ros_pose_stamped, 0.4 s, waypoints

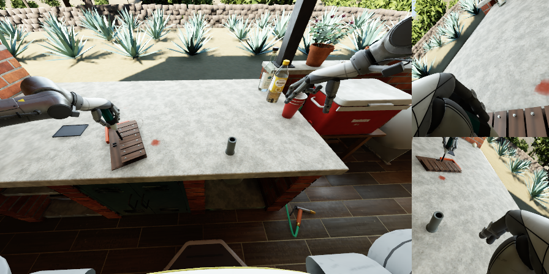R 539 -379 281, 0 0 -100, 64 77 0, 104, tips 9 -10 133, 26 112 135, 7 112 136, -11 43 71. L 638 405 147, 9 6 -99, -84 53 -4, 23, tips 15 -31 133, 25 -67 135, 6 -74 136, -12 -64 131. Base. Camera 134 -4 552, 69 -3 -72, -4 -100 0
right_pose: {position: {x: 0.5389, y: -0.3785, z: 0.2808}, orientation: {x: -0.342, y: -0.940, z: 0.001, w: 0.001}}
right_gripper: {position: 0.1037}
right_thumb: {thumb_x: 0.0088, thumb_y: -0.0098, thumb_z: 0.1331}
right_index: {index_x: 0.0258, index_y: 0.1123, index_z: 0.1349}
right_middle: {middle_x: 0.0071, middle_y: 0.1122, middle_z: 0.1357}
right_ring: {ring_x: -0.0111, ring_y: 0.0434, ring_z: 0.0711}
left_pose: {position: {x: 0.6377, y: 0.4048, z: 0.1475}, orientation: {x: -0.482, y: 0.874, z: 0.005, w: 0.054}}
left_gripper: {position: 0.0233}
left_thumb: {thumb_x: 0.0154, thumb_y: -0.0307, thumb_z: 0.1332}
left_index: {index_x: 0.0248, index_y: -0.0668, index_z: 0.1346}
left_middle: {middle_x: 0.0061, middle_y: -0.0735, middle_z: 0.1357}
left_ring: {ring_x: -0.0117, ring_y: -0.0639, ring_z: 0.1307}
base: {forward: 0.0000, left: 0.0000, turn_left: 0.000}

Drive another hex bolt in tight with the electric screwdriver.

right_pose: {position: {x: 0.5391, y: -0.3784, z: 0.2807}, orientation: {x: -0.342, y: -0.940, z: 0.000, w: 0.001}}
right_gripper: {position: 0.1032}
right_thumb: {thumb_x: 0.0092, thumb_y: -0.0098, thumb_z: 0.1337}
right_index: {index_x: 0.0260, index_y: 0.1124, index_z: 0.1346}
right_middle: {middle_x: 0.0071, middle_y: 0.1124, middle_z: 0.1356}
right_ring: {ring_x: -0.0111, ring_y: 0.0431, ring_z: 0.0703}
left_pose: {position: {x: 0.6372, y: 0.4057, z: 0.1495}, orientation: {x: -0.482, y: 0.874, z: 0.005, w: 0.052}}
left_gripper: {position: 0.0087}
left_thumb: {thumb_x: 0.0182, thumb_y: -0.0567, thumb_z: 0.1243}
left_index: {index_x: 0.0230, index_y: -0.0542, index_z: 0.1297}
left_middle: {middle_x: 0.0061, middle_y: -0.0614, middle_z: 0.1319}
left_ring: {ring_x: -0.0117, ring_y: -0.0619, ring_z: 0.1297}
base: {forward: -0.0001, left: -0.0002, turn_left: 0.000}
